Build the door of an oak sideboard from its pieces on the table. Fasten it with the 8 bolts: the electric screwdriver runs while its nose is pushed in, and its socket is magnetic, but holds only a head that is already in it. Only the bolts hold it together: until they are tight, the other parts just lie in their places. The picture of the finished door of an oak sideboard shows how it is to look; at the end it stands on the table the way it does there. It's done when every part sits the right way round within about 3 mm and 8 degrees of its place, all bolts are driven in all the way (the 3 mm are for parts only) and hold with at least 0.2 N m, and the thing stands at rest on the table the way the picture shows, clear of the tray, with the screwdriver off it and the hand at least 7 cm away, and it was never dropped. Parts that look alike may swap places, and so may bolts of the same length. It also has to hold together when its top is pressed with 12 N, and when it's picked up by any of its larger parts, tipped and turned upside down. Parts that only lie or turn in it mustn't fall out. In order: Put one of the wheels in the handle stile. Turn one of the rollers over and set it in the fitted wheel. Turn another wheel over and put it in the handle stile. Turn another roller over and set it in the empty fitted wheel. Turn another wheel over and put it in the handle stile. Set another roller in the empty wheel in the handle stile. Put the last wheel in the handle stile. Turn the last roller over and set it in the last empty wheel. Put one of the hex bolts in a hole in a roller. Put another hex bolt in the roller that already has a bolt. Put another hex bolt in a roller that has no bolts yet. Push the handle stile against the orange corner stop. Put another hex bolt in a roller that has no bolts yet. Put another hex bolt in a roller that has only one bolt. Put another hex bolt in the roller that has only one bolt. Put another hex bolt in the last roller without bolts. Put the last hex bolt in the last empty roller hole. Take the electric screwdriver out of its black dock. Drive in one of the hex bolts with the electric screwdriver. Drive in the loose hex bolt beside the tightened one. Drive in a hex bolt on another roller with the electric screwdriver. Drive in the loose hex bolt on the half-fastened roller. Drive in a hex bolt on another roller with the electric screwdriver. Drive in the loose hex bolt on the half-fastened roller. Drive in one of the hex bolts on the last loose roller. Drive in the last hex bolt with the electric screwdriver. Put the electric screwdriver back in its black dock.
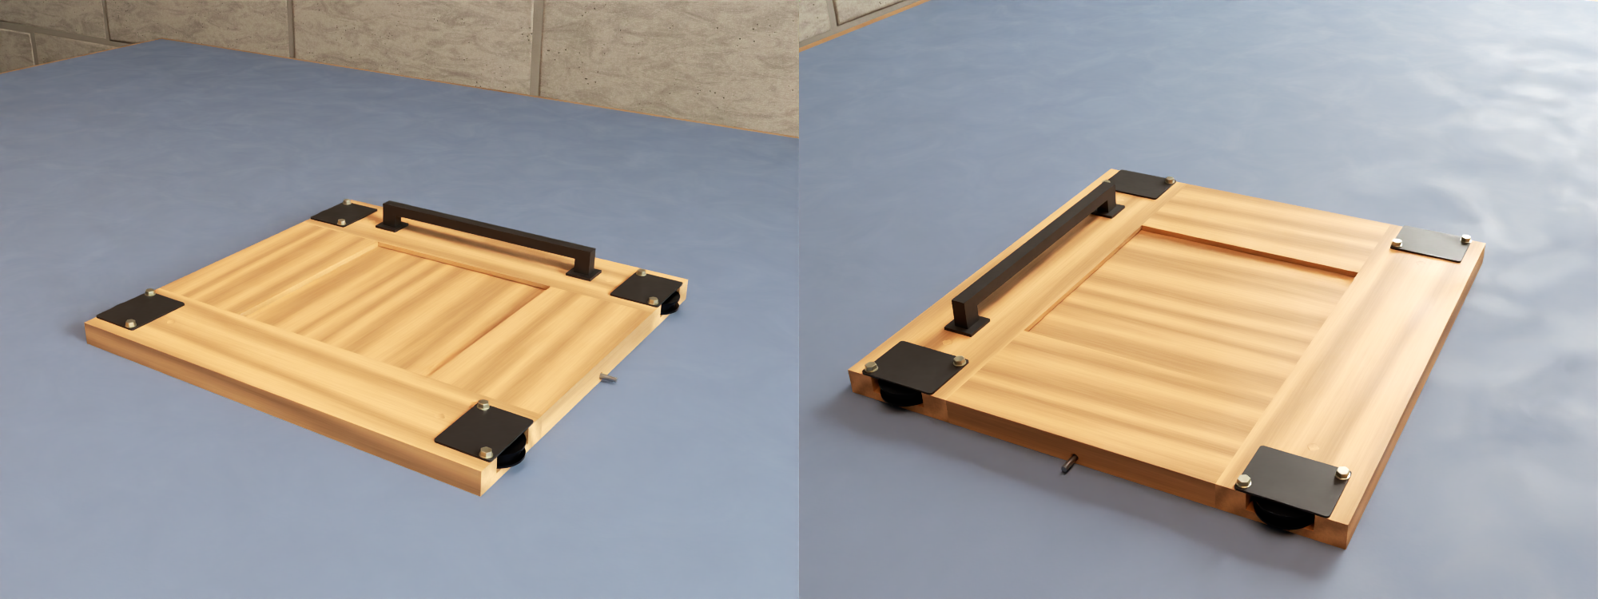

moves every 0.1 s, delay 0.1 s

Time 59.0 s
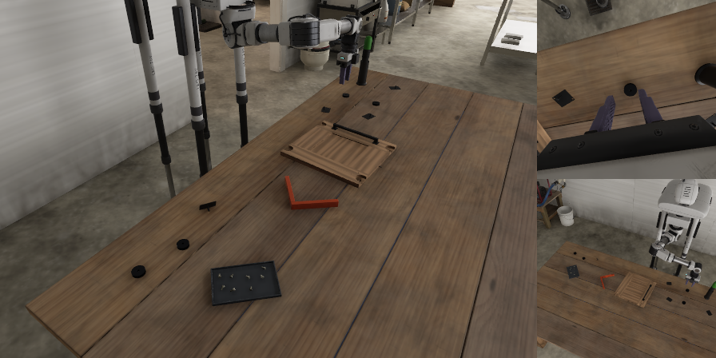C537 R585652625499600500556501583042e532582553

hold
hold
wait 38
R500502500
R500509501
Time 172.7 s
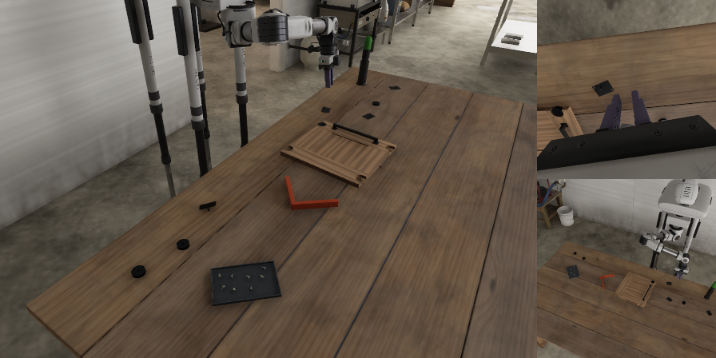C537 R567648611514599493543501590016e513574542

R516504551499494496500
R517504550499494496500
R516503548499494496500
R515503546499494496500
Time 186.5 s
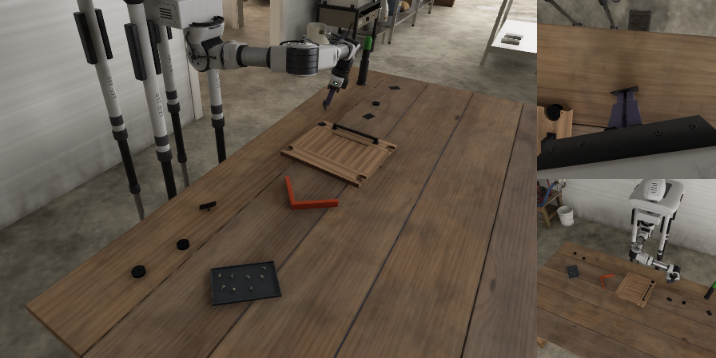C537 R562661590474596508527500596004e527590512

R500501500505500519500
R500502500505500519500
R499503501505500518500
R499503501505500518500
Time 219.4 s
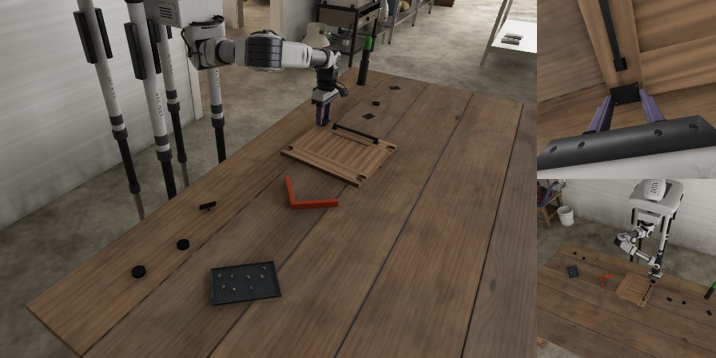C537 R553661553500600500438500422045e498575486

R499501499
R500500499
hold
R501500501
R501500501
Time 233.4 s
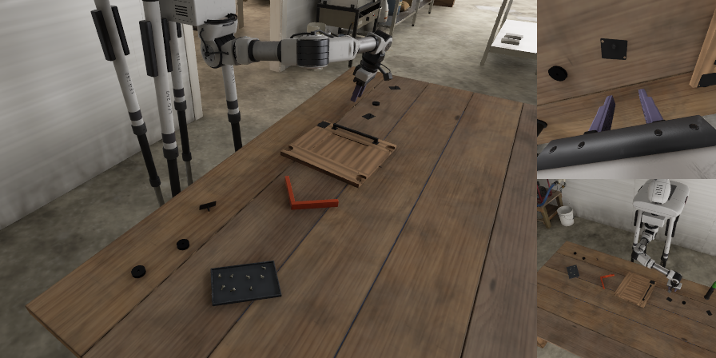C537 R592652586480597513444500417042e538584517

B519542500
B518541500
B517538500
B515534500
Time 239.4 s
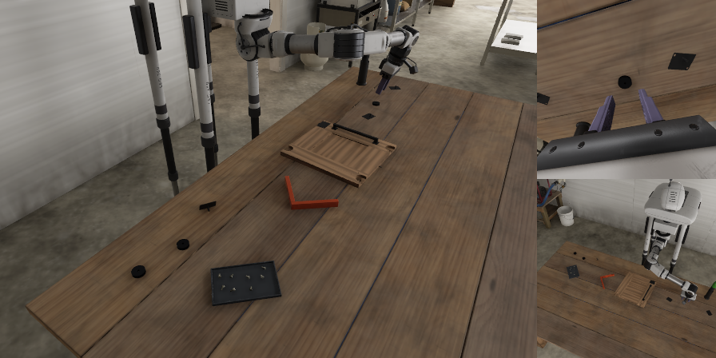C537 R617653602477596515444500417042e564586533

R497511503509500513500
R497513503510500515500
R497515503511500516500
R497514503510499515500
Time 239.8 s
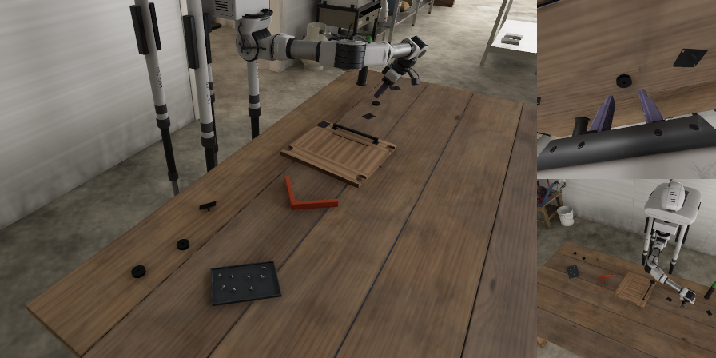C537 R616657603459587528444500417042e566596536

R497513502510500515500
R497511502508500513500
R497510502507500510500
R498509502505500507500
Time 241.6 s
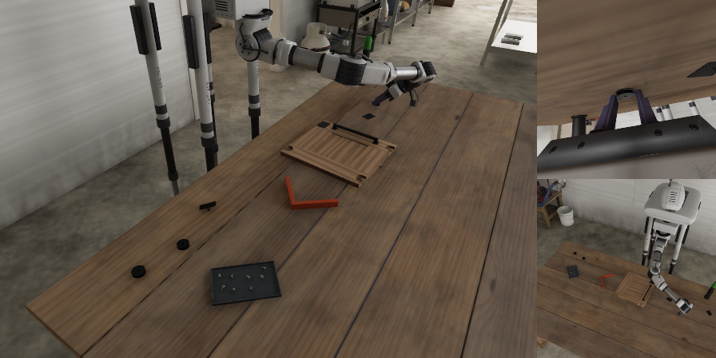C537 R614665604441571540444500417031e569608542

hold
hold
R500500500500500500504
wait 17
R500498500498500496500
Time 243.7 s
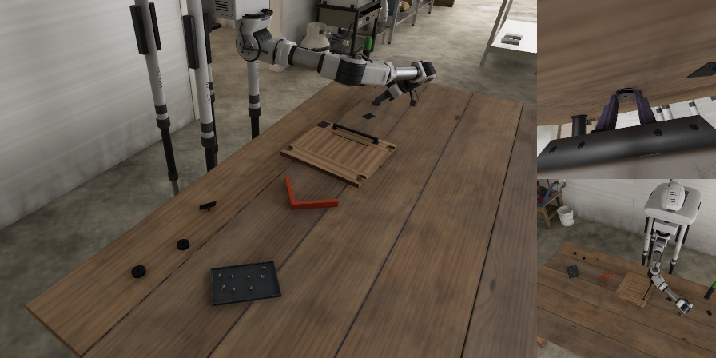C537 R614665604441571540444500417030e569608542

R500497500495500492500
R500495500492500488500
R500495500490500486500
R499496500489500484500
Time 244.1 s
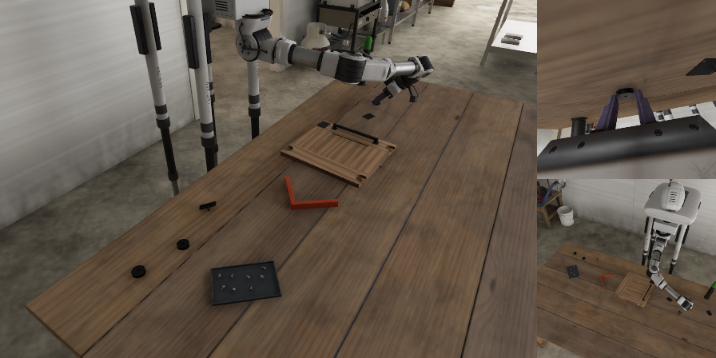C537 R614664604451580533444500417030e567601537

R499497499489500484500
R500498500490500484500
R501499500490500484500
R500499500489500484500
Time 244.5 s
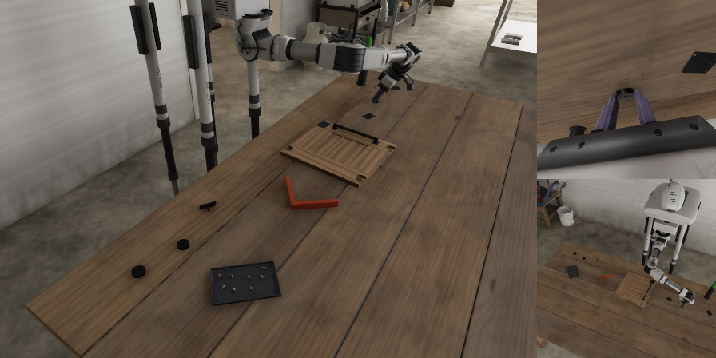C537 R614663604468592521444500417030e565594534

R500499500489500484500
R500500500489500484500
R501500501489500484500
R501500500489500484500
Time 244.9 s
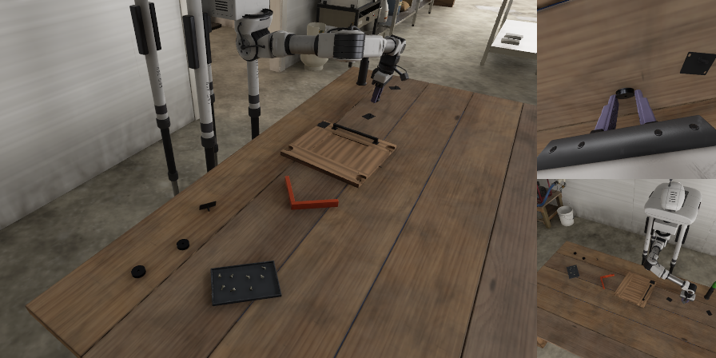C537 R614663604493600504444500417030e563582534

R501500500489500483500
R500500499489500484500
R500500500489500484500
R501501500489500484500
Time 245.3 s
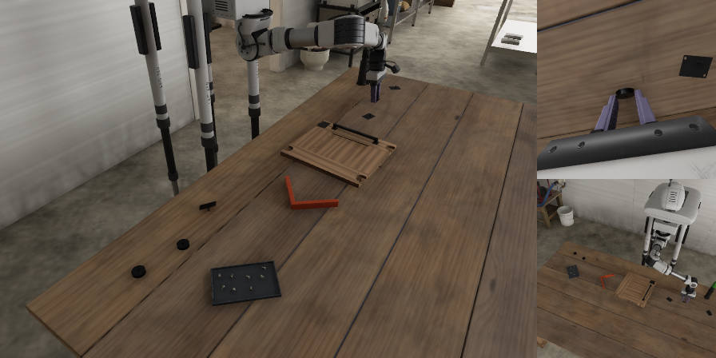C537 R615663604516598489444499417030e563573538

R501501499489500484500e505496511
R501500499489500484500e507506509
R500501499489500484500
R501501500489500484500
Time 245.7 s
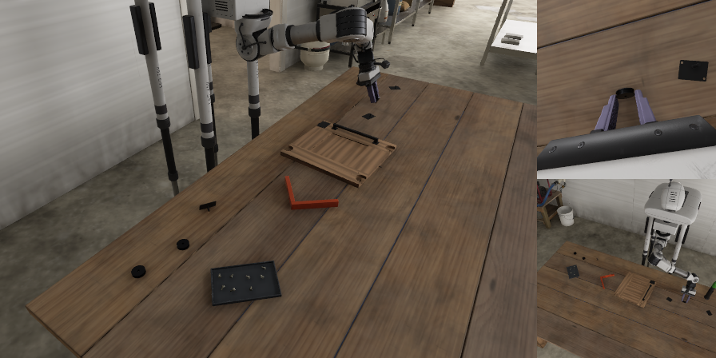C537 R615663604538589474444500417030e566573543

R501501501490500485500
R501502501492499487500
R501502500493499490500
R500502499495500493500e506507508
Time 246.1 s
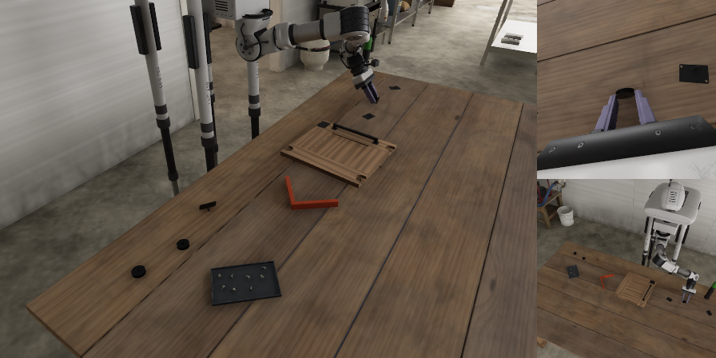C537 R615664604554576464444500417030e569573550

R500501499497501495500
Re502507500
hold
hold
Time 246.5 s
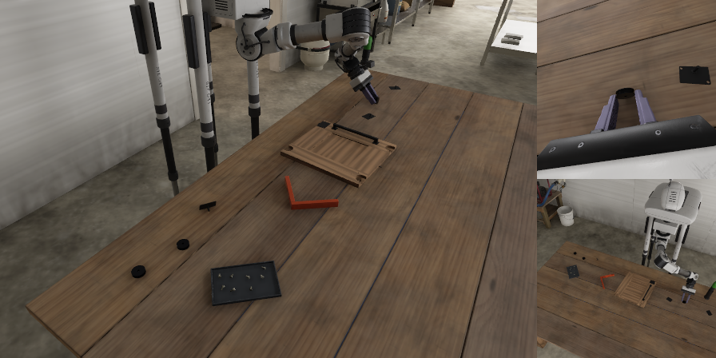C537 R615665603559571460444500417030e571575551

hold
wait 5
R500502500
R500503500
R500504500
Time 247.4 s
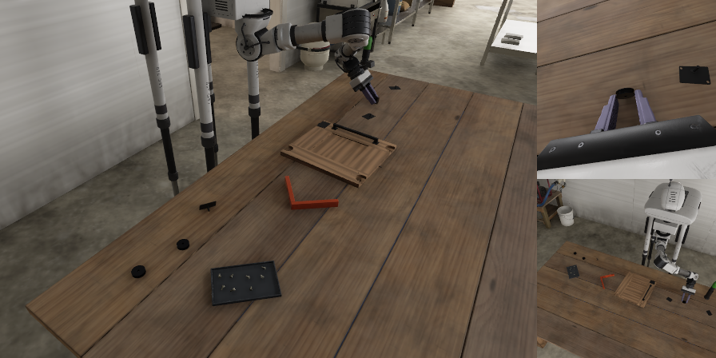C537 R615665603558571460444500417030e571576551

R500504500
R500500500
hold
hold
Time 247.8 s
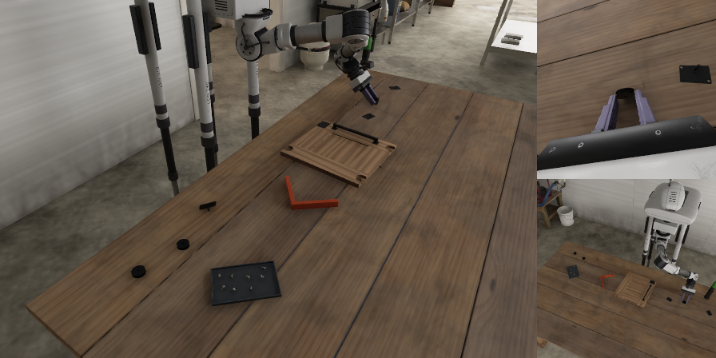C537 R615665603559571460444500417030e571576551

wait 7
R500500500500500500514
R500500501500500500509
hold
hold
hold
hold
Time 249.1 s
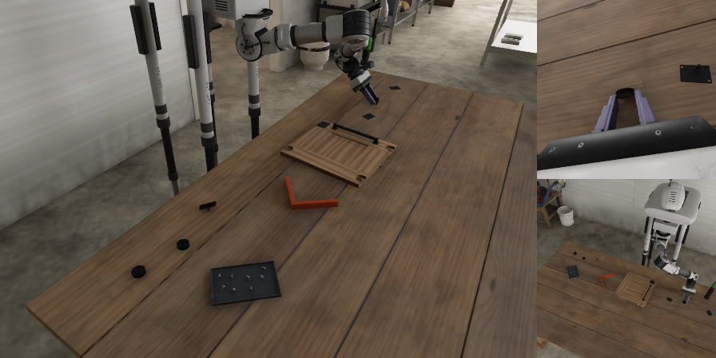C537 R615665604558571460444500417032e571576551

hold
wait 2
R500500500502500503500
R500500499504500507500
R501499499507500511500
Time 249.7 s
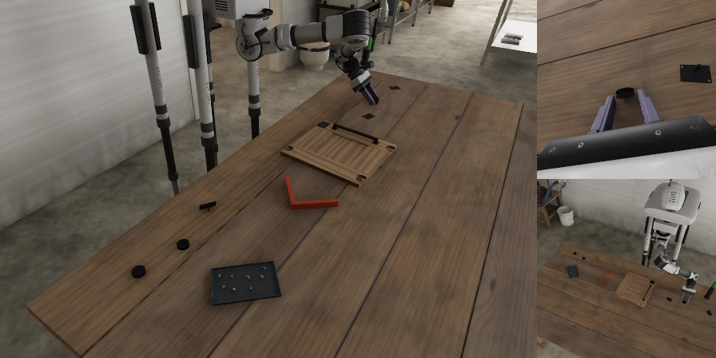C537 R615665604556573462444500417039e570576549

R501499499509500514500
R500500499510500515500
R500500499511500516500
R501499500511500516500
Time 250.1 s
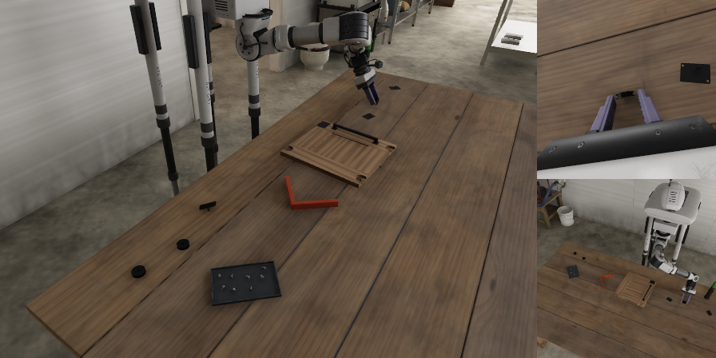C537 R615665603541587472444499417039e566576541

R501498500511500516500
R501499500511500516500
R501499500511500517500
R501500499511500517500
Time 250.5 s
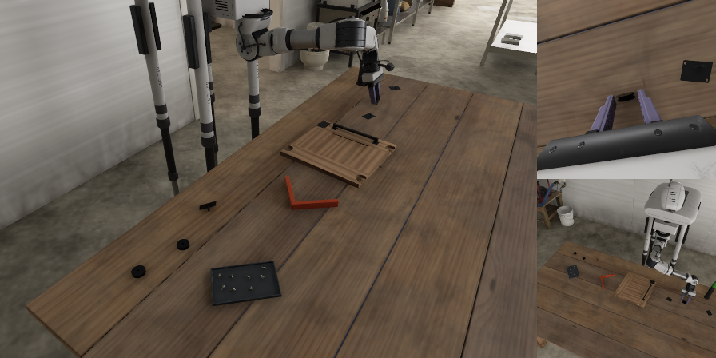C537 R616664603519597486444499417039e564581535

R501499500511499516500
R501500499511500516500
R500500499511500516500
R500500499511500516500
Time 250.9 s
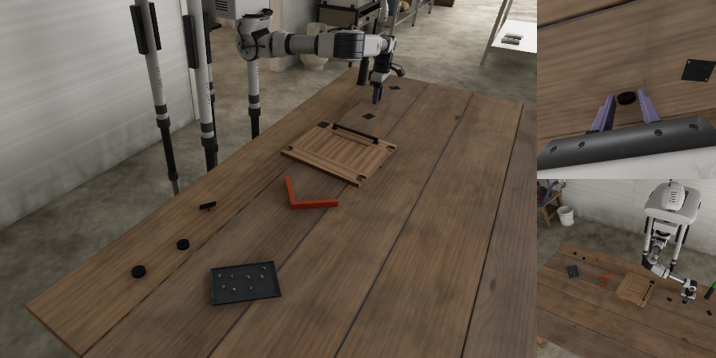C537 R616664603496600502444499417039e564588532

R500501500511500516500
R501501500511500516500
R501501500511500516500
R501501499511500516500
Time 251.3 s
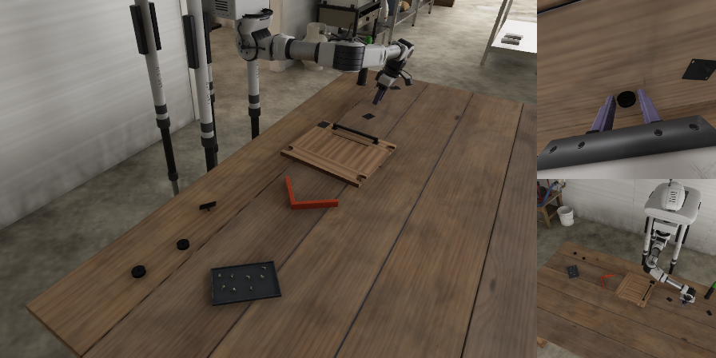C537 R616664603474595518445500417039e565597534

R500501499511500516500
R500502500510500516500
R500502500509500515500
R501502500508500513500
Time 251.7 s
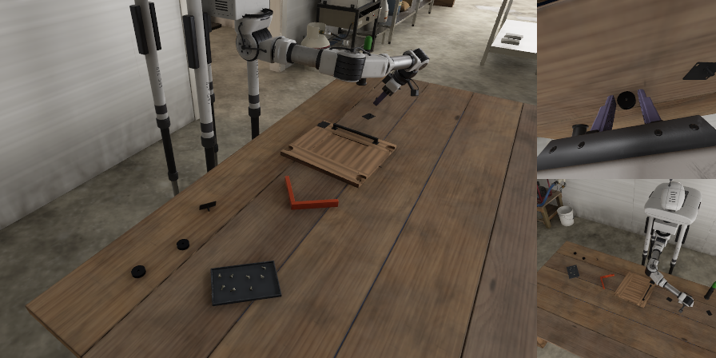C537 R617665603453583531445500417039e568605539

R501501499507500511500
R500500499506500508500
R500500500504500506500
hold
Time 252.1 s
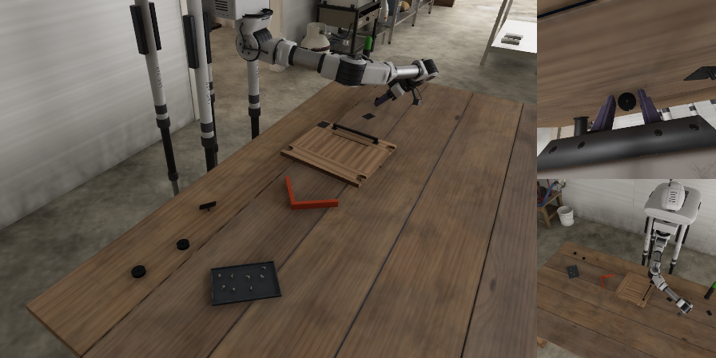C537 R617665602443573538444500417039e569609542

hold
hold
R500500499500500500493
hold
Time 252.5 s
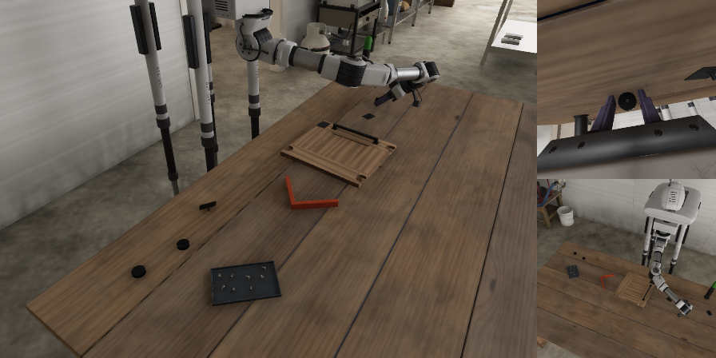C537 R617665603441570539445500417039e570610543

hold
R500500500500500500493
hold
hold
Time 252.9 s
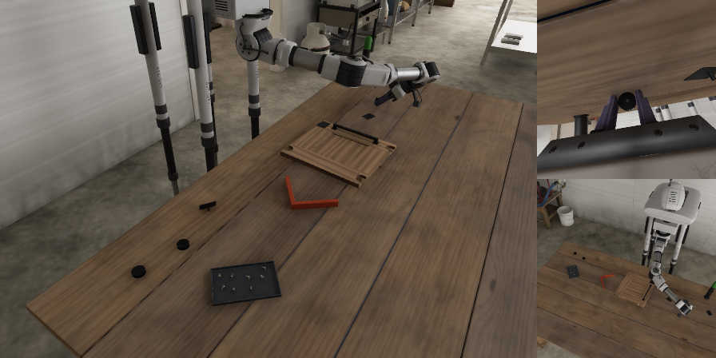C537 R617665602441570540445500417030e570610543

hold
R500501500500500500493
R500501500500500500504
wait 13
R500500500499500499500
R500499500497500496500
R501498500494500492500
R501498500492500487500
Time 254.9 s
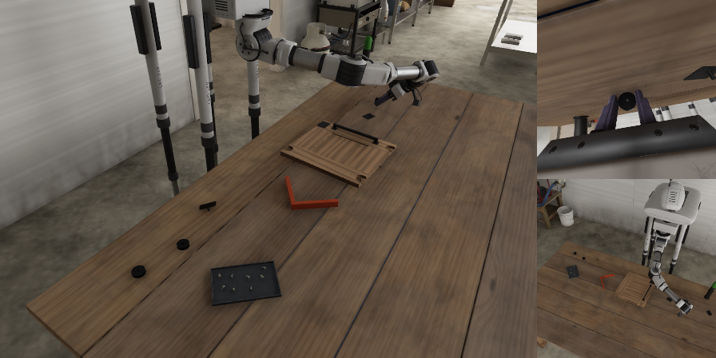C537 R617665602445575536445500417030e569607542

R501497500491500485500
R501497500490500484500
R501497500489500484500
R501498500489500484500
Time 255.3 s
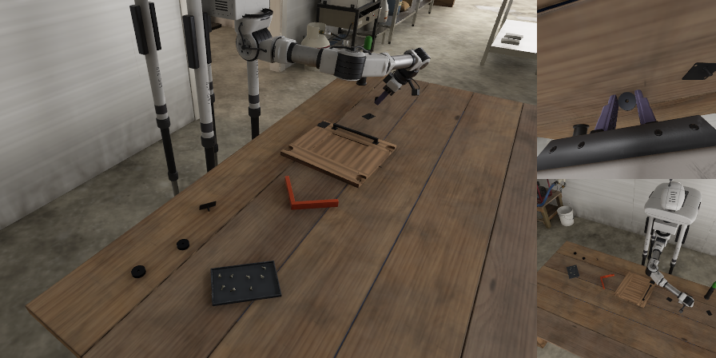C537 R617664602461588526445500417030e567601537

R501498499489500484500
R501499499490500484500
R501499499490500484500
R501499499489500484500
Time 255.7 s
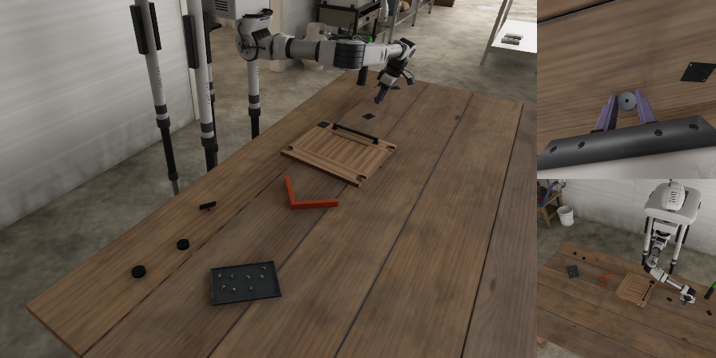C537 R618663602485598510445500417030e564590533

R500499500489500483500
R500499501489500484500
R500499500490500484500
R500500500489500484500
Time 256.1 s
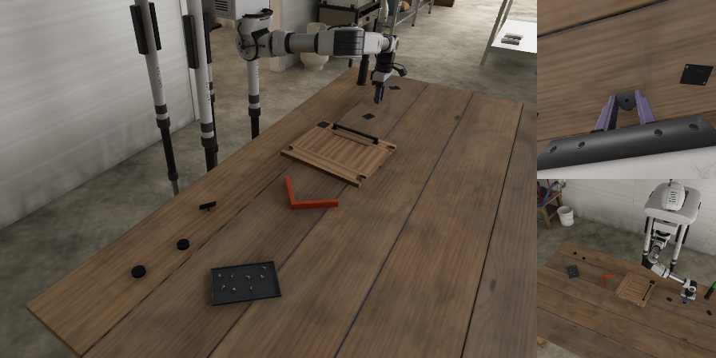C537 R618663602508600494444500417030e563581534

R500500500489500484500
R500500500489500484500
R500500500489500484500
R500500500489500484500
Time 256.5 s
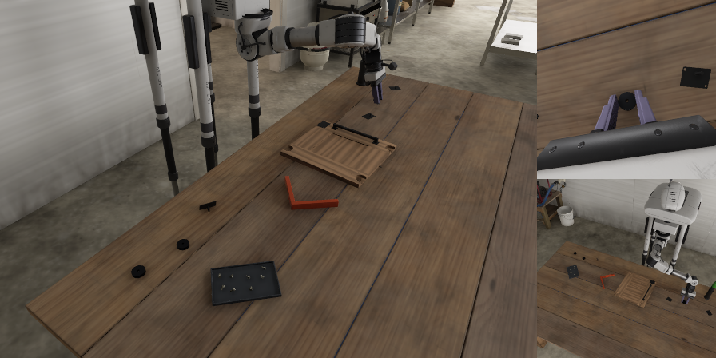C537 R618663602530593479444500417030e564574539

R500500500489500484500
R499502500490500484500
R499503500490500485500
R500503501492500488500
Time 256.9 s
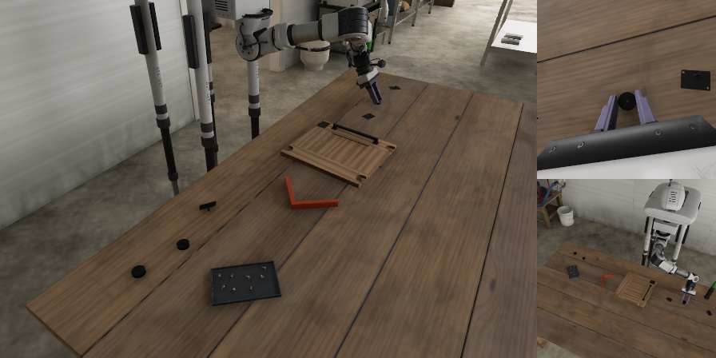C537 R618664602548582468444500417030e567572544

R500502501493500490500e508509511
R499502500495500493500e506514504
R499502500497500496500
R500501500499500498500
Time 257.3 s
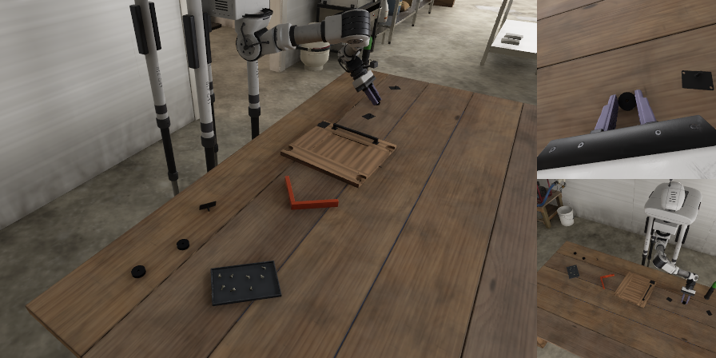C537 R618665602558571461444500417030e570576549

hold
hold
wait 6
R499502500
R499503499
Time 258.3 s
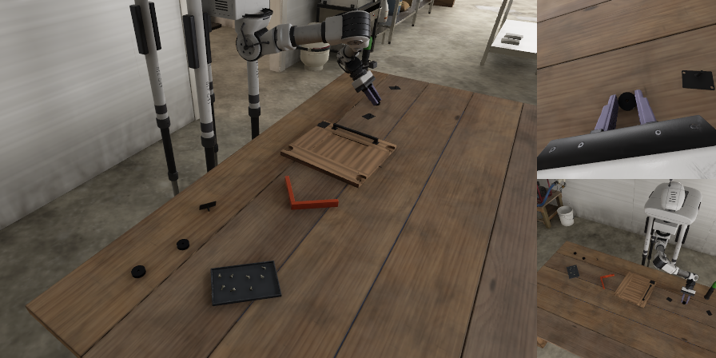C537 R618665602558571461444500417030e570576549

R500504500
R500504500
R500500500
hold
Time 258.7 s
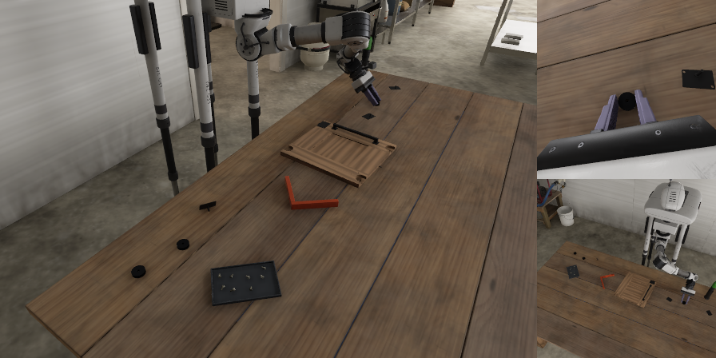C537 R617665602559571461444500417030e570577549

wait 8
R500500500500500500514
R500500500500500500512
hold
hold
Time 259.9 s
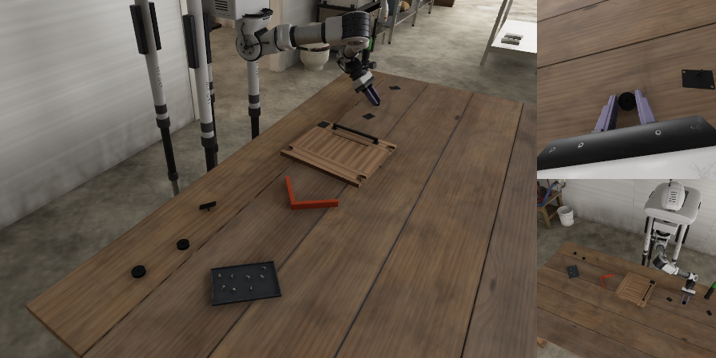C537 R617665602559571461444500417030e570577549

hold
R500499499500500501500
R500497499501500502500
R501495500504500506500
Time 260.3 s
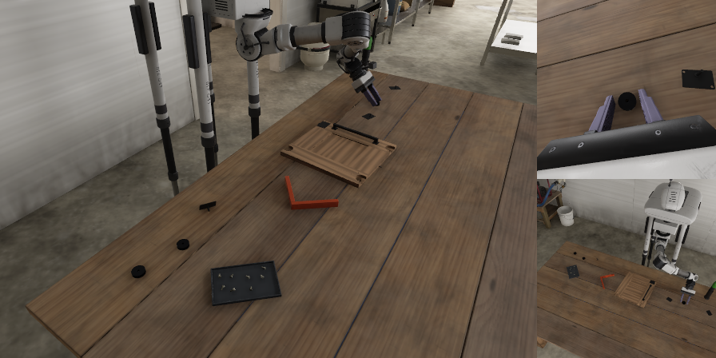C537 R617665602558572461444499417042e570576548

R501495500506500510500
R501496500508500513500
R501496499510500515500
R501496499511500516500
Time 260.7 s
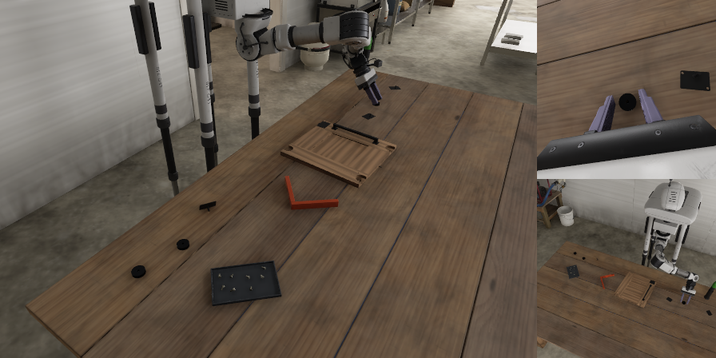C537 R618663602547582468444499417042e567575542

R501496499511501516500
R501497499511500516500
R501498499511500516500
R501497499510500515500
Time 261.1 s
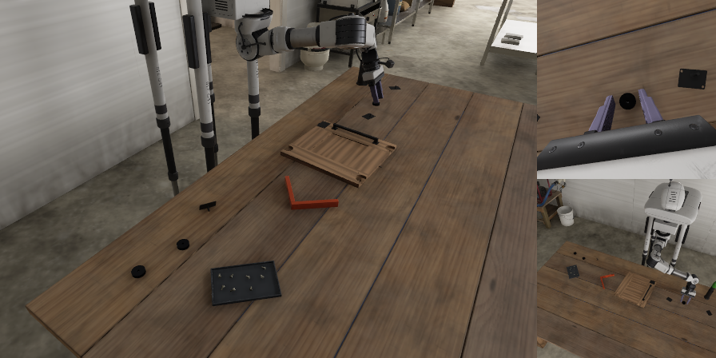C537 R618662601526595482444499417042e563578535

R500497500510500515500
R500497499509500513500
R500498500507500511500
R501498500505500508500
